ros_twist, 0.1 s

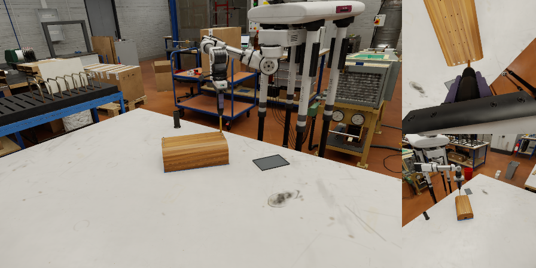R 639 73 269, 0 0 -100, -41 -91 0, 31. Base. Camera 1323 1010 661, -47 -77 -42, -84 54 -5

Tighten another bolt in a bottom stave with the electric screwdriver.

twist: {linear: {x: -0.002, y: 0.003, z: -0.013}, angular: {x: 0.00, y: 0.00, z: 0.00}}
gripper: {position: 0.000}
cmd_vel: {linear: {x: 0.000, y: 0.000}, angular: {z: 0.00}}
